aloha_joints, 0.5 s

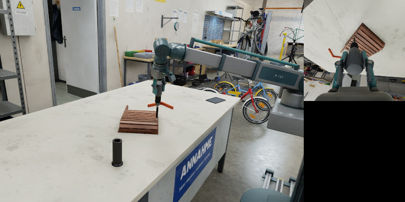R joints -44 101 157 157 -22 -104 58, 642 459 247, 20 -30 -93, 34 91 -22, 36. Torso joints 580. Base. Camera 84 1383 540, 51 -80 -31, -83 -55 4
[-0.769, 1.766, 0.157, 0.157, -0.376, -1.818, 1.012, 0.38, 0.580, 0.000, 0.000, 0.000]

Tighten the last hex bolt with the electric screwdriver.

[-0.743, 1.777, 0.157, 0.157, -0.288, -1.811, 0.788, 0.28, 0.580, 0.000, 0.000, 0.000]
